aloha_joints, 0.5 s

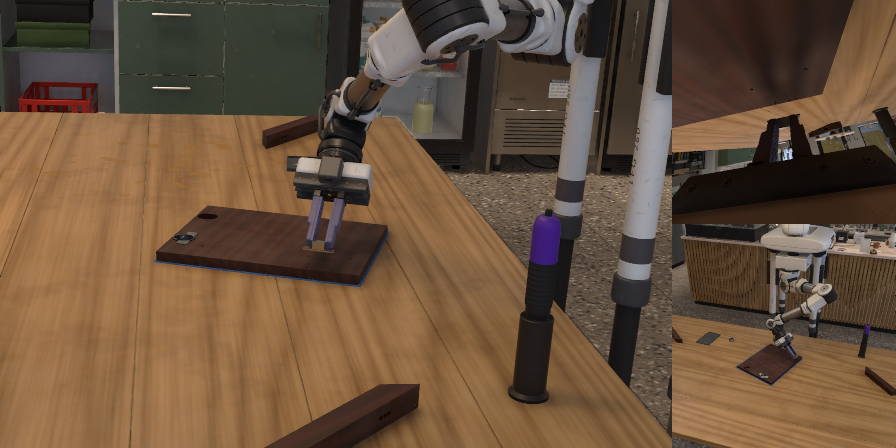R joints -55 102 124 137 127 101 -157, 594 132 60, 25 68 -68, -94 35 0, 17. Torso joints 633. Base. Camera 808 1668 591, -14 -94 -31, -99 14 5
[-0.962, 1.784, 2.158, 2.392, 2.220, 1.770, -2.733, 0.15, 0.633, 0.000, 0.000, 0.000]

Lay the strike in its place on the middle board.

[-0.952, 1.760, 2.191, 2.380, 2.247, 1.771, -2.749, 0.00, 0.633, 0.000, 0.000, 0.000]
